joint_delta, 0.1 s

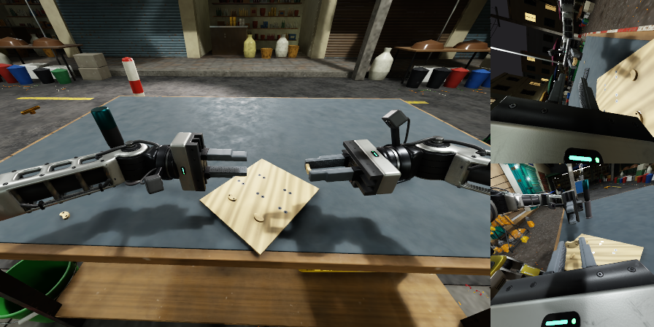R joints 90 66 -102 105 -3 51 -99, 413 -115 132, -2 99 -13, 100 2 0, 25. L joints 68 55 -80 109 -10 36 -5, 414 26 139, 1 -100 0, 0 0 -100, 26. Torso joints 233. Base. Camera 127 4 360, 79 4 -61, 5 -100 0

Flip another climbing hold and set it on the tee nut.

R467447516518583438430475 L506501499502500499506500 T497 B500500500
